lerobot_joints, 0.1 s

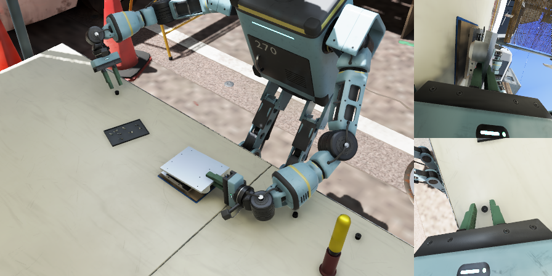R joints 44 66 -15 64 -78 90 -100, 435 -554 51, 10 57 -82, 98 -18 0, 30. L joints 67 23 -46 53 -48 72 -12, 571 85 56, 0 -99 -10, 0 -10 99, 7. Torso joints 419. Base. Camera 1339 746 1136, -56 -49 -67, -66 75 0
{"right_j1.pos": 43.6, "right_j2.pos": 65.8, "right_j3.pos": -15.1, "right_j4.pos": 64.0, "right_j5.pos": -77.9, "right_j6.pos": 89.6, "right_j7.pos": -99.5, "right_grip.pos": 27, "left_j1.pos": 66.6, "left_j2.pos": 22.9, "left_j3.pos": -46.4, "left_j4.pos": 52.7, "left_j5.pos": -47.7, "left_j6.pos": 71.5, "left_j7.pos": -11.7, "left_grip.pos": 7, "t1.pos": 418.6, "forward.pos": 0.0, "left.pos": 0.0, "turn_left.pos": 0.0}

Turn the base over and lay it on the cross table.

{"right_j1.pos": 43.6, "right_j2.pos": 65.8, "right_j3.pos": -15.1, "right_j4.pos": 63.9, "right_j5.pos": -77.9, "right_j6.pos": 89.6, "right_j7.pos": -99.5, "right_grip.pos": 27, "left_j1.pos": 66.4, "left_j2.pos": 22.6, "left_j3.pos": -46.2, "left_j4.pos": 52.2, "left_j5.pos": -47.5, "left_j6.pos": 71.7, "left_j7.pos": -12.1, "left_grip.pos": 0, "t1.pos": 418.7, "forward.pos": 0.0, "left.pos": 0.0, "turn_left.pos": 0.0}
